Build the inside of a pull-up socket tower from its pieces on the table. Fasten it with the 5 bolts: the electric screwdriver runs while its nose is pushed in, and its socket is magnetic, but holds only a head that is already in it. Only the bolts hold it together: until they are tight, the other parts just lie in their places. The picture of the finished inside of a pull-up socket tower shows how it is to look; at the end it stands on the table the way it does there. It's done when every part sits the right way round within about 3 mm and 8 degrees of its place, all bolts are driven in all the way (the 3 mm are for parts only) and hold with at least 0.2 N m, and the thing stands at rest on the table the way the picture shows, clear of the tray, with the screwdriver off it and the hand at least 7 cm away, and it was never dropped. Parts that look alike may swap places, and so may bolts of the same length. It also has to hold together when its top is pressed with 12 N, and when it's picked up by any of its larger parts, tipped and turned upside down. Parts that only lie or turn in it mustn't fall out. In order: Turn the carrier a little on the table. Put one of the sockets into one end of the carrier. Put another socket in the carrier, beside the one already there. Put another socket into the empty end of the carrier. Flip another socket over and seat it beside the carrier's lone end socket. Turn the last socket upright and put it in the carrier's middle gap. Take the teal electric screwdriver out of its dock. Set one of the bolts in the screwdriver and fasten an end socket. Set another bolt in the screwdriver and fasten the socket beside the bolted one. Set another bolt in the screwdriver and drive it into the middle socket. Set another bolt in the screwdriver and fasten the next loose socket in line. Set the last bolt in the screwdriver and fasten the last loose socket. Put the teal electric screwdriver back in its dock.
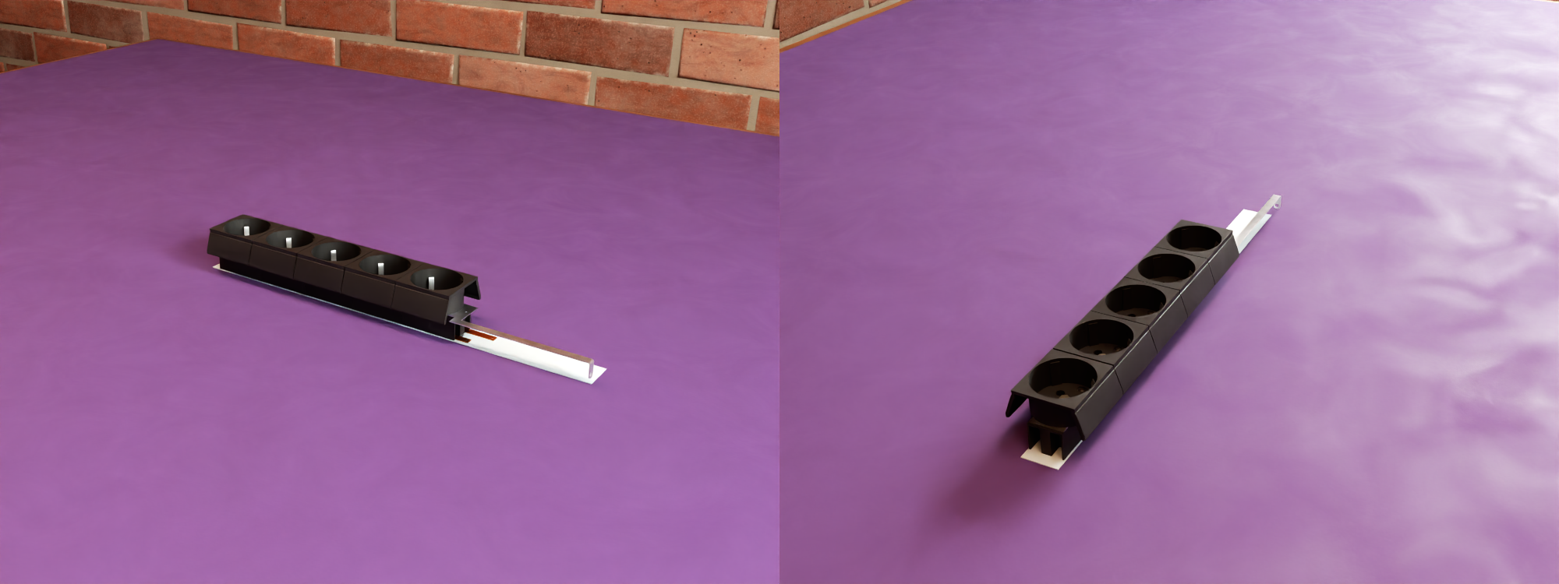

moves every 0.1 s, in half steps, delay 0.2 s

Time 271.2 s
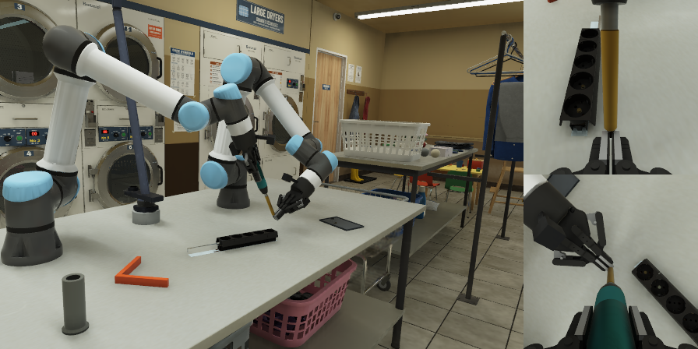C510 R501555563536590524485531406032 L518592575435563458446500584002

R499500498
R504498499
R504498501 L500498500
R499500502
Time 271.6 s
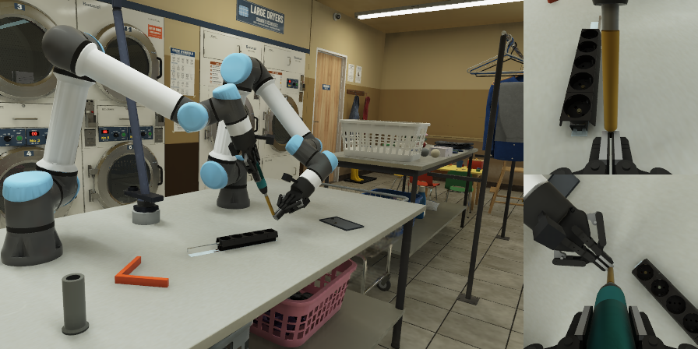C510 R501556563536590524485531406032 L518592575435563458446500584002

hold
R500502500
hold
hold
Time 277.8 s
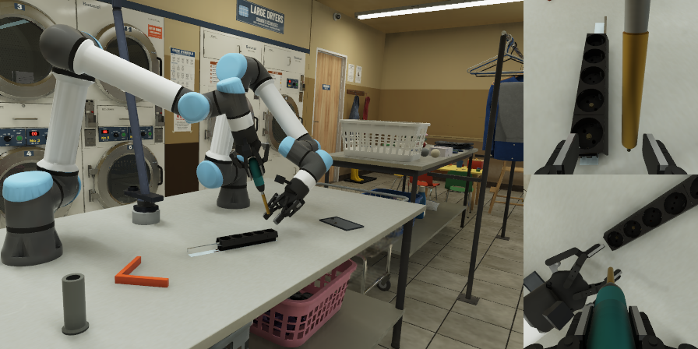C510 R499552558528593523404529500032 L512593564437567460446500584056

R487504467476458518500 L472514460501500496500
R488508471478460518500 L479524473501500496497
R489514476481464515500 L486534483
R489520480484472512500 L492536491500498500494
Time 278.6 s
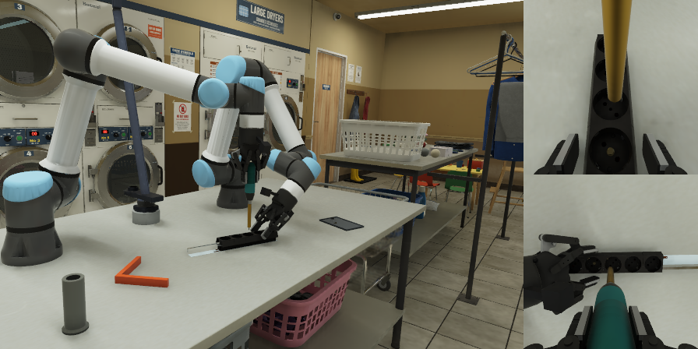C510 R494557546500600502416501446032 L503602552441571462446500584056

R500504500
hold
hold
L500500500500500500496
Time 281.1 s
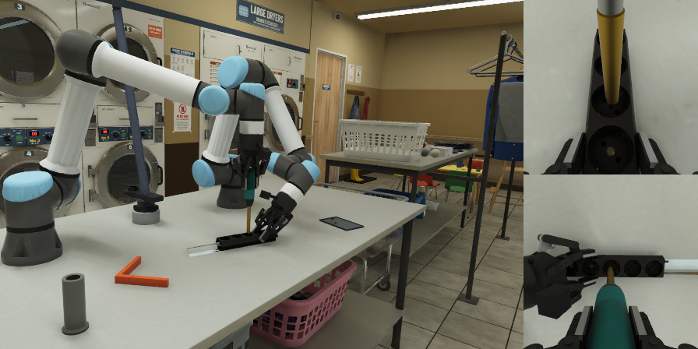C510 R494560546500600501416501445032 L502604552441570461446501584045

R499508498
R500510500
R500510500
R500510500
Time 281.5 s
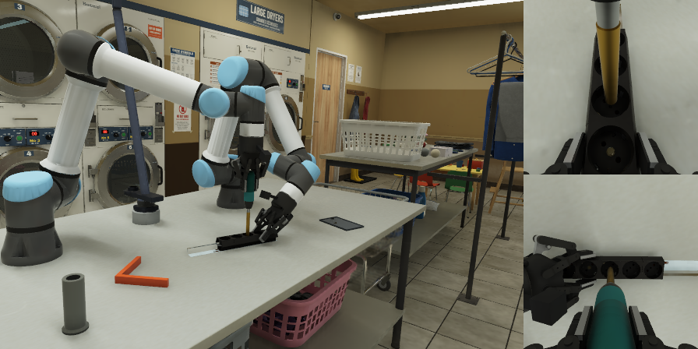C510 R494563545499600501416500445032 L502604552441570461446501584045

R500498500
hold
hold
hold
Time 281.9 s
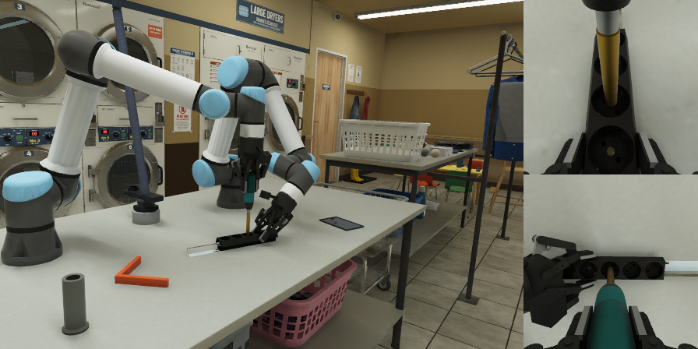C510 R494563546499600501416500445032 L502604552441570461446501584045

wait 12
R502500501
hold
R502502501
hold
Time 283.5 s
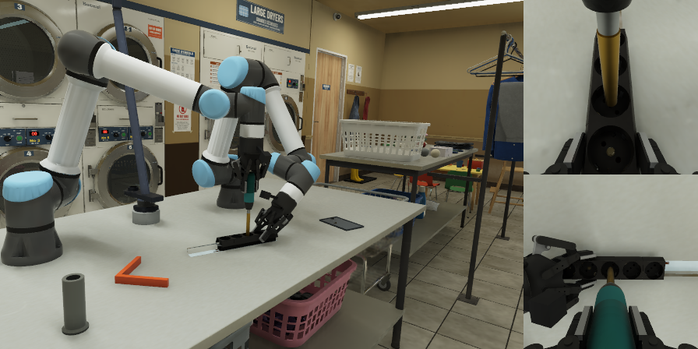C510 R494563546499600501416500445032 L502604552441570461446501584045

R498502499
R498502499
R501502498
hold
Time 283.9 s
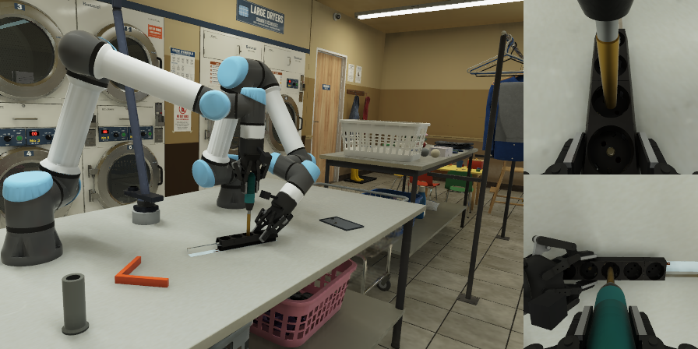C510 R494564546499600501416500445032 L502604552441570461446501584045

R502502501
R499502502
R500502500
hold
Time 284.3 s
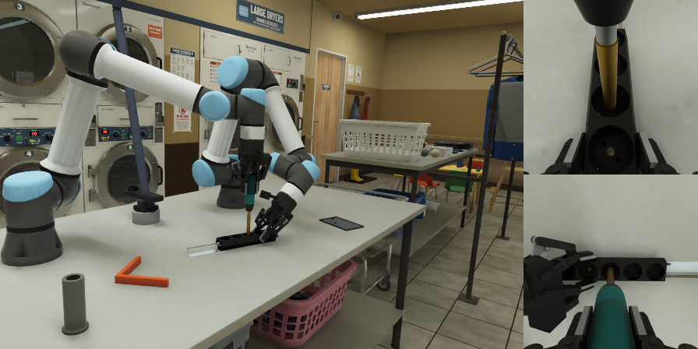C510 R494564546499600501416500445032 L502604552441570461446501584045

hold
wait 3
R500504500
R500506500
R500508500
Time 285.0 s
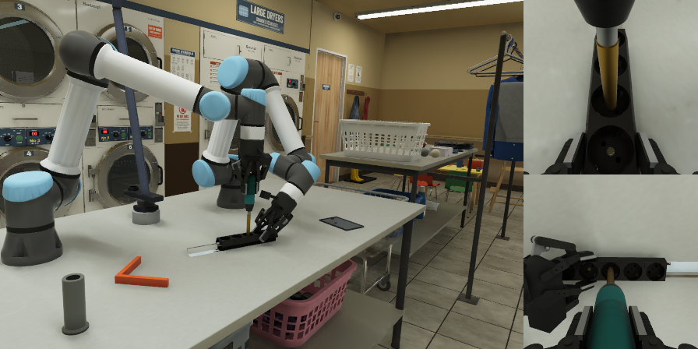C510 R494564546499600501416500445032 L502604552441570461446501584045

hold
R500508500
hold
R500508500
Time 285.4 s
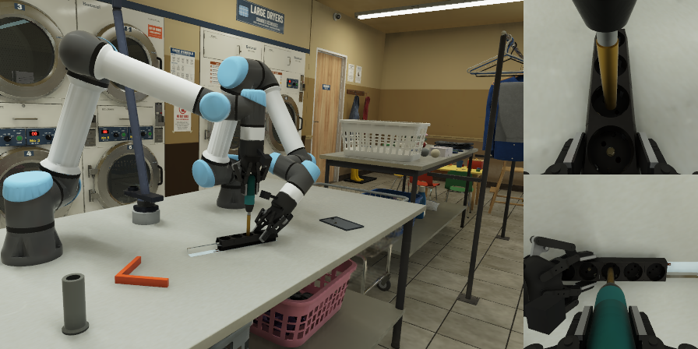C510 R494565546499600501416500445032 L502604552441570461446501584045

R500508500
hold
R500508500
hold
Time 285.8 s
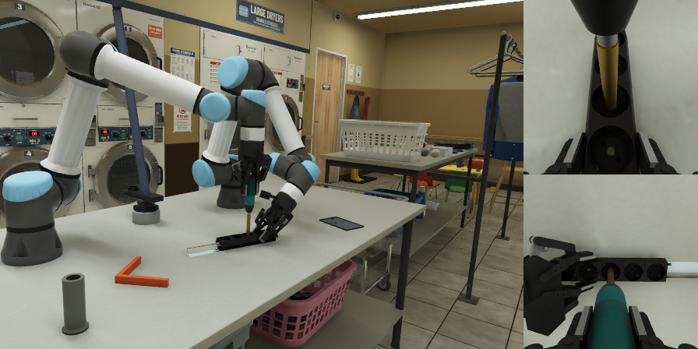C510 R494565546499600501416500445032 L502604552441570461446501584045

R500510500
hold
hold
hold
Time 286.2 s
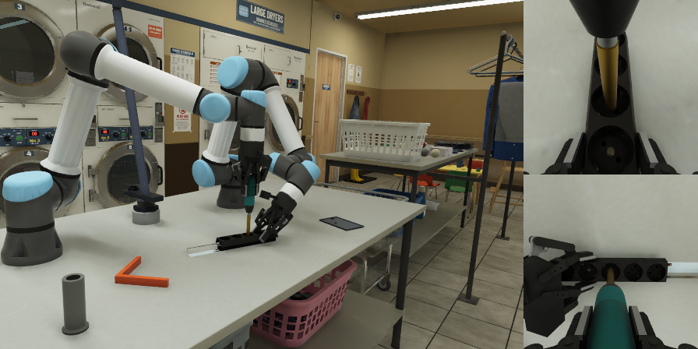C510 R494566546499600501416500445032 L502604552441570461446501584045

hold
hold
R500508500
R500510500
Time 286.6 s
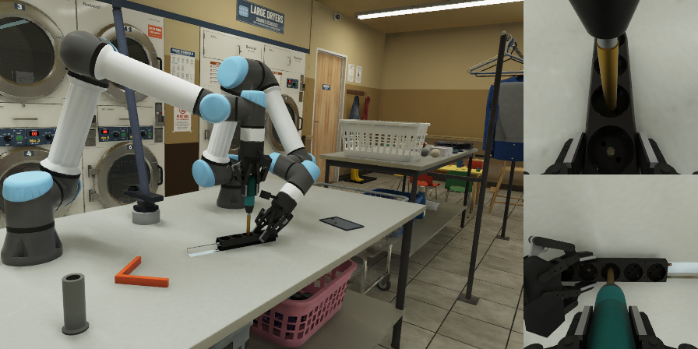C510 R494566546499600501416500445032 L502604552441570461446501584045

hold
hold
R500508500
hold
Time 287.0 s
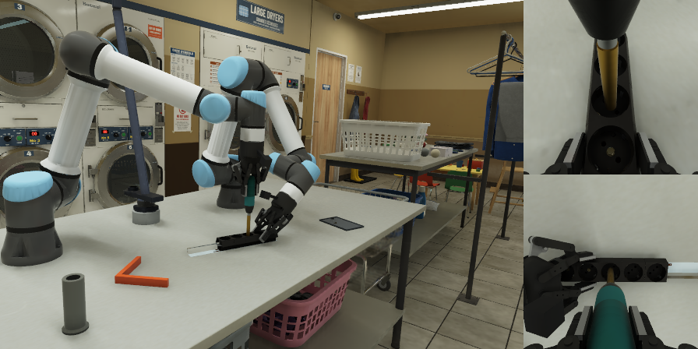C510 R494566546499600501416500445032 L502604552441570461446501584045

hold
R500508500
R500510500
hold
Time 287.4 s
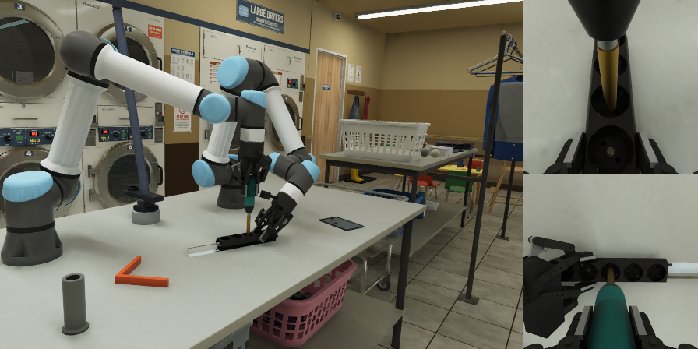C510 R494566546499600501416500445032 L502604552441570461446501584045

hold
R500508500
hold
hold
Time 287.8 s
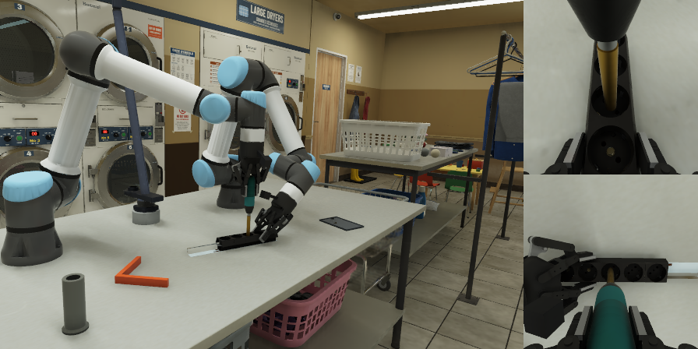C510 R494566546499600501416500445032 L502604552441570461446501584045

R500508500
R500510500
hold
R500508500
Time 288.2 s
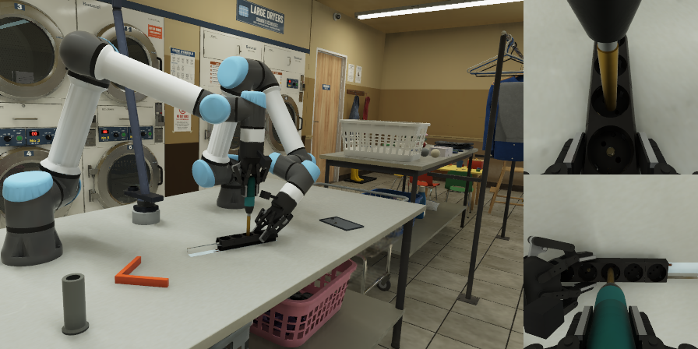C510 R494566546499600501416500445032 L502604552441570461446501584045

hold
hold
R500508500
R500510500
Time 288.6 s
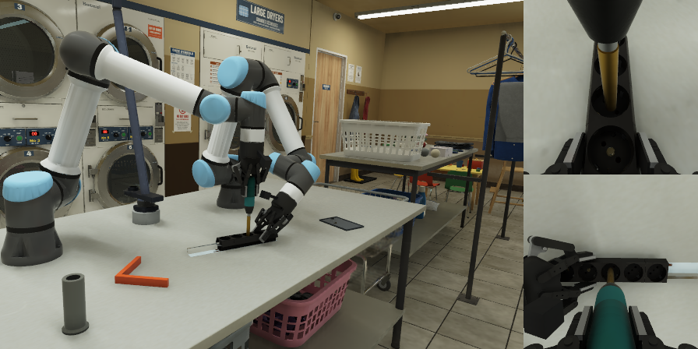C510 R494566546499600501417500445032 L502604552441570461446501584045

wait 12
R500508500
R500504500
R498496499
R500484500
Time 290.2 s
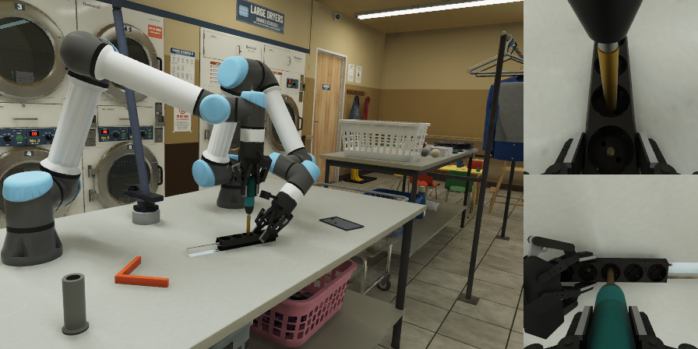C510 R494566546499600501416500445032 L502604552441570461446501584045

R500470500
R500446500
R500438500
R500448500
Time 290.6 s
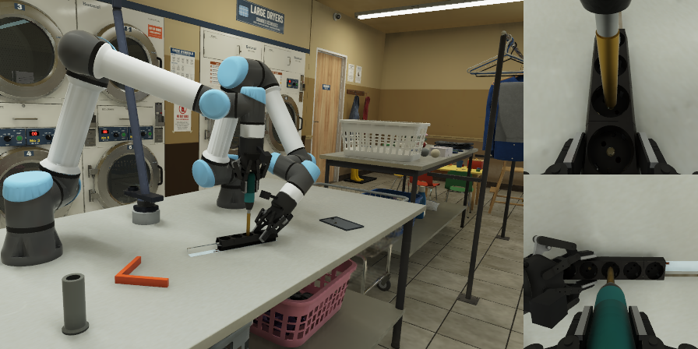C510 R494562546499600501416500445032 L502604552441570461446501584045

R500468500
R500484500
hold
hold
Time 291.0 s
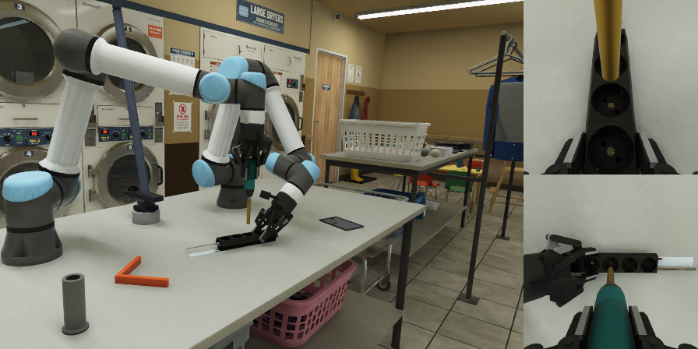C510 R494552546499600501416500445032 L502604552441570461446501584045

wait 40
L500500500500500500515
L500500500500500500513
hold
hold
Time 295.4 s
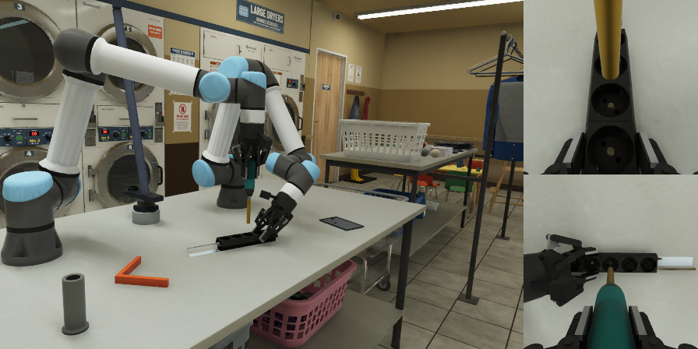C510 R494552546499600501416500445032 L502604552441570461446501584056

L502498501500500500504
L503492503
L508482507500500500495
L517470512502498501500
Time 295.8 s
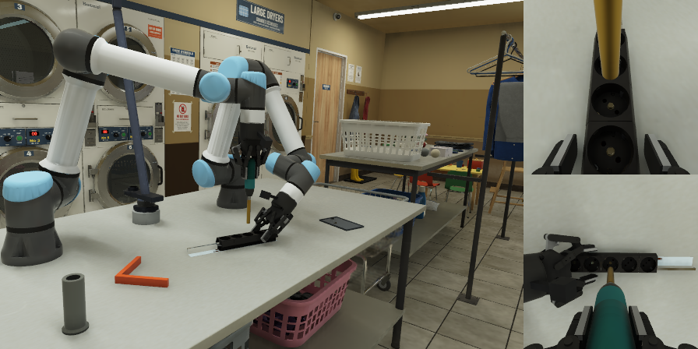C510 R494552546499600501416500445032 L503603552441570461446501584063

L529462521504494499492
L543462536511486499500
L554472550521478498492
L564484564530468499500
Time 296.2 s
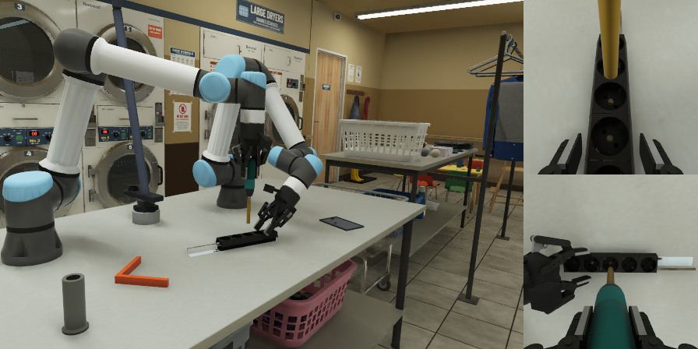C510 R494552546499600501416500445032 L506598554442571460444500583052

L570492572534460498492
L573496577537454497500
L574498579537450495493
L574500579535448494500
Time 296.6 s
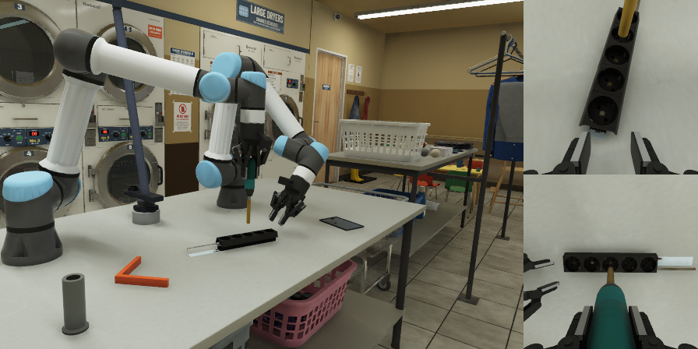C510 R494552546499600501416500445032 L520593568451579462426486566036

L576500580535446494492
L572498579535446496500
L574498579533444493492
L575498577531444493500
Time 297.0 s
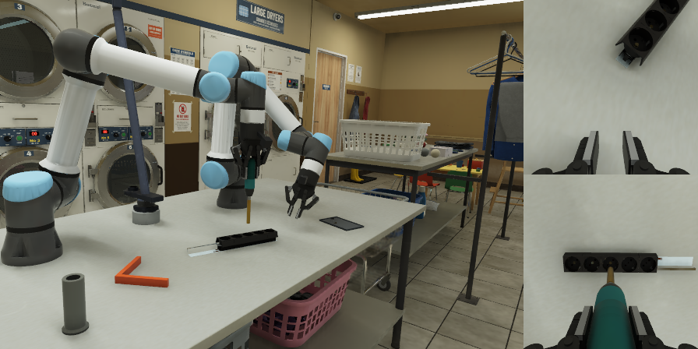C510 R494552546499600501416500445032 L536593585467589468407476528022

L576500580530442492494
L575500582530440492500
L574500581530438490492
L574498579528440490500
